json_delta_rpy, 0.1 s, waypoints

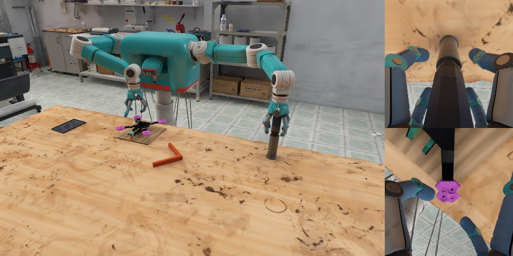R 324 10 81, 0 0 -100, -1 -100 0, 48, tips 0 -31 111, 96 0 109, 0 31 111, -96 0 108. L 381 728 133, 0 0 -100, 71 -70 0, 70, tips 0 42 123, 41 0 123, 0 -41 123, -41 0 123. Base. Camera 1450 790 635, -83 -34 -44, -38 93 0

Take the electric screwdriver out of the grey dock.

{"right": {"position": {"x": 0.4, "y": 0.4, "z": 0.1}, "grip": 0.37, "thumb": {"thumb_x": 0.0, "thumb_y": 1.4, "thumb_z": 0.0}, "index": {"index_x": 0.9, "index_y": 0.0, "index_z": -0.5}, "middle": {"middle_x": 0.0, "middle_y": -0.8, "middle_z": -0.1}, "ring": {"ring_x": 0.8, "ring_y": 0.0, "ring_z": 0.4}}, "left": {"position": {"x": -0.1, "y": 0.6, "z": -3.0}, "rotation": {"roll": -0.2, "pitch": 0.3, "yaw": -0.5}, "grip": 0.21, "thumb": {"thumb_x": 0.0, "thumb_y": -23.0, "thumb_z": 0.1}, "index": {"index_x": -22.0, "index_y": 0.0, "index_z": 0.1}, "middle": {"middle_x": 0.0, "middle_y": 22.5, "middle_z": 0.1}, "ring": {"ring_x": 22.5, "ring_y": 0.0, "ring_z": 0.1}}}
